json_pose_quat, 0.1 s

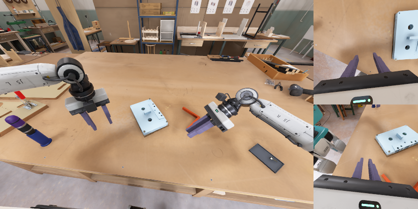R 440 -109 102, -22 67 -71, 98 13 -17, 20. L 410 298 139, 0 0 -100, 64 -77 0, 58. Base. Camera 152 11 534, 72 9 -68, 13 -99 0
{"right": {"position": [0.440, -0.109, 0.102], "rotation": [0.333, -0.632, -0.675, -0.183], "gripper": 0.020}, "left": {"position": [0.410, 0.298, 0.139], "rotation": [0.001, -0.941, -0.338, -0.003], "gripper": 0.058}, "base": [0.000, 0.000, 0.000]}

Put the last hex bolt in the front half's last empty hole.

{"right": {"position": [0.436, -0.160, 0.104], "rotation": [0.292, -0.667, -0.670, -0.145]}}
